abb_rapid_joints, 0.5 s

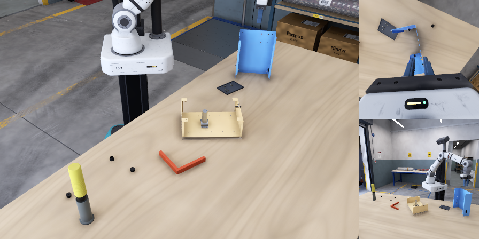R joints -90 41 70 3 70 19, 45 648 304, -5 -1 -100, -94 34 4, 22. Torso joints 532. Base. Camera 1716 122 978, -80 6 -60, 8 100 0
MoveAbsJ [-90.4,40.6,70.0,3.1,69.6,19.4], vmax, fine, tool0;
g_MoveTo 21.5;
Set_torso [532.1];
Set_base [0.0,0.0,0.0];

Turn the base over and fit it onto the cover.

MoveAbsJ [-92.1,42.2,72.1,0.2,65.9,16.0], vmax, fine, tool0;
